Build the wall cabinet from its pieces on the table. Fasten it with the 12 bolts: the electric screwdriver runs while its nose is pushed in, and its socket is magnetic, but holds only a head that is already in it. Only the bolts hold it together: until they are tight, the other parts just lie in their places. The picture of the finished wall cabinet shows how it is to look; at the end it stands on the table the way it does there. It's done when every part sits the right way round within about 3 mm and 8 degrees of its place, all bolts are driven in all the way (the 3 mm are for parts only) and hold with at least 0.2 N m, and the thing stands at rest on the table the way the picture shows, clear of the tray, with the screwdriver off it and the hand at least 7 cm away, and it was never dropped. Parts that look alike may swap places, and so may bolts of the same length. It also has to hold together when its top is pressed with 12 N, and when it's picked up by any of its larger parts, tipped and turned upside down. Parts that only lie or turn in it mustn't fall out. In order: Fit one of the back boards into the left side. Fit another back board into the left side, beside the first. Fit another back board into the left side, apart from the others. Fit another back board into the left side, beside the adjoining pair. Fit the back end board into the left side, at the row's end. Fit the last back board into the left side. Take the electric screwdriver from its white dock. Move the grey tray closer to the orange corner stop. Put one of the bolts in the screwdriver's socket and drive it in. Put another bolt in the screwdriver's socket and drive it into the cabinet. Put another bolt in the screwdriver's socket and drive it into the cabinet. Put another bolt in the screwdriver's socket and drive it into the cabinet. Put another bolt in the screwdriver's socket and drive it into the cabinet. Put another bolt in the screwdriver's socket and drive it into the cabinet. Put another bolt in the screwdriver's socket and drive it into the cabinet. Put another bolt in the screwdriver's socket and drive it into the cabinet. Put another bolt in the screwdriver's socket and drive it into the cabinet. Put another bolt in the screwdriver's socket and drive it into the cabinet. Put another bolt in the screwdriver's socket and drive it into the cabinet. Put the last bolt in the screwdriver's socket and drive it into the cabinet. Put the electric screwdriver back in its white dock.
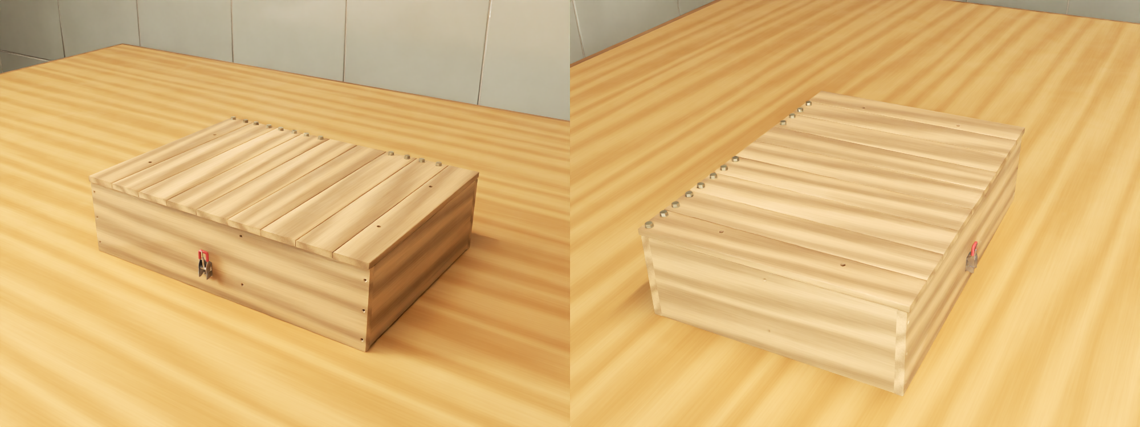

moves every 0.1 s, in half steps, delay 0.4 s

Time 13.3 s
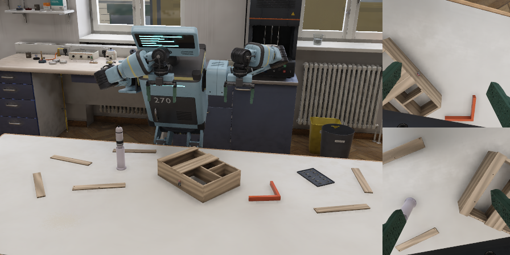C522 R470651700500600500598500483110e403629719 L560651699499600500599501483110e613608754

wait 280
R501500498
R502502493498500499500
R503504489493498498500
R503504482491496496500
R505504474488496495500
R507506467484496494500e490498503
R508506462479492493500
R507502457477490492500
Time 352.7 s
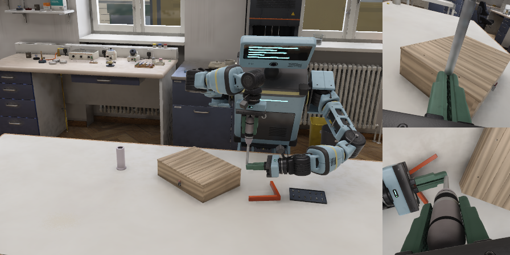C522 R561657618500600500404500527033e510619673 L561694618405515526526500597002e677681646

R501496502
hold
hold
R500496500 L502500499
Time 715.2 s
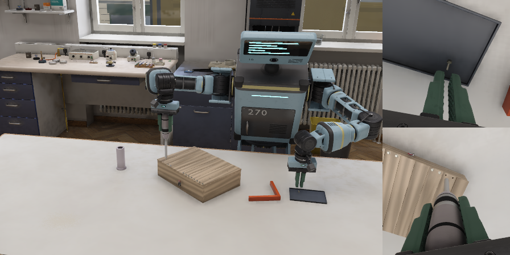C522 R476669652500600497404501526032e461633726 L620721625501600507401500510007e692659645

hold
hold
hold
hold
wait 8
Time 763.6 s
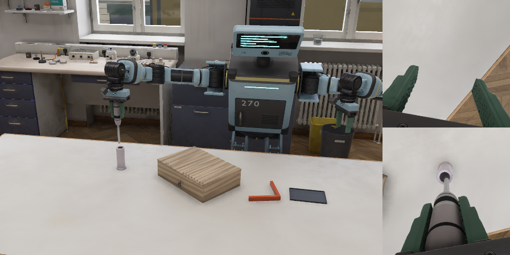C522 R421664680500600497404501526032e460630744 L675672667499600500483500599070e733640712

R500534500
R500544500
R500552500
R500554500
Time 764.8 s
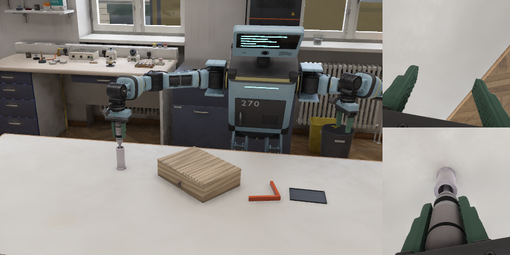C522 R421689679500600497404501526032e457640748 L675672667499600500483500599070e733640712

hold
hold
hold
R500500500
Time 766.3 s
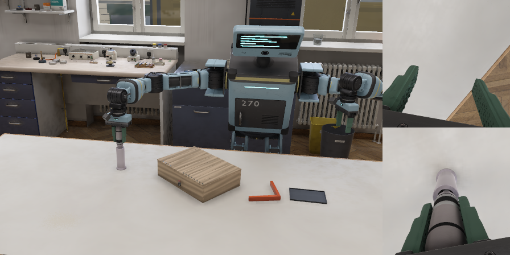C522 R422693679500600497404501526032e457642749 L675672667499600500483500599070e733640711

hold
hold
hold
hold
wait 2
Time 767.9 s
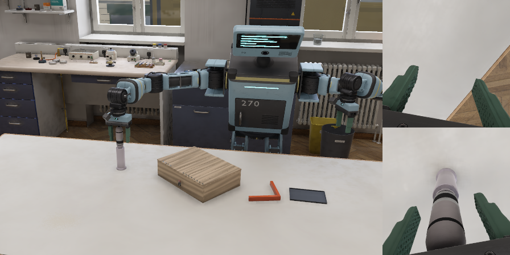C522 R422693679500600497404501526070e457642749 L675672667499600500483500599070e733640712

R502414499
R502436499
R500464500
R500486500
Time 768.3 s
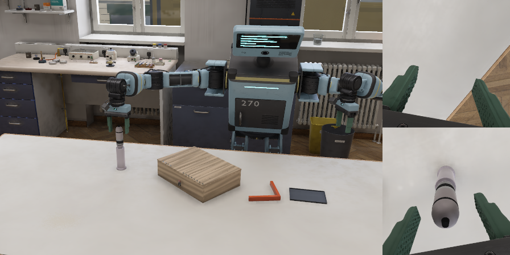C522 R421679679500600497403501526070e458637748 L675672667499600500483500599070e733640711

hold
hold
hold
hold
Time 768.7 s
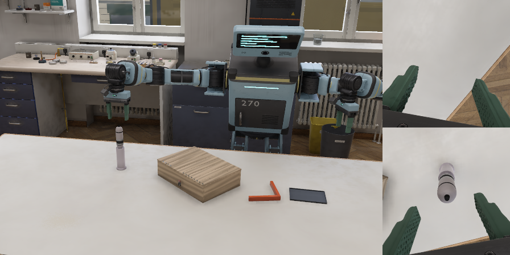C522 R422665679500600497404501526070e460632744 L675672667499600500483500599070e733640711

hold
hold
hold
hold
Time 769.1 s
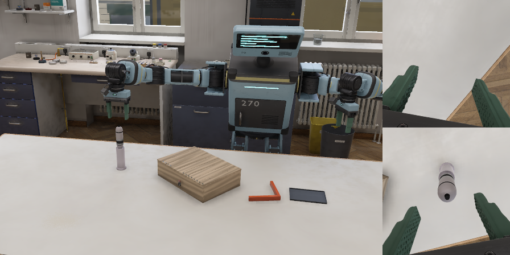C522 R422664679500600497403501526070e460631744 L675672667499600500483500599070e733640711

hold
hold
hold
hold
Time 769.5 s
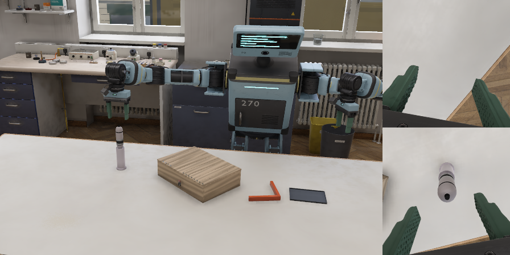C522 R422665679500600497404501526070e460631744 L675672667499600500483500599070e733640711

done
